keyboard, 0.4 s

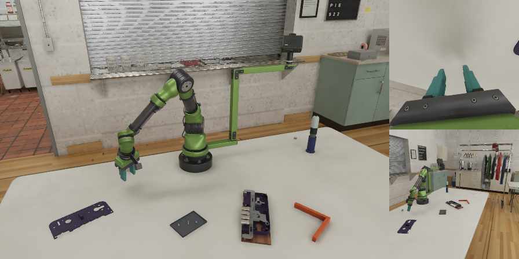R -310 668 1036, -14 95 28, -62 14 -77, 42. Camera 725, -1 40 91, 100 2 0

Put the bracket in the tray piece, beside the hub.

> a16 f1 w48 e13 j5
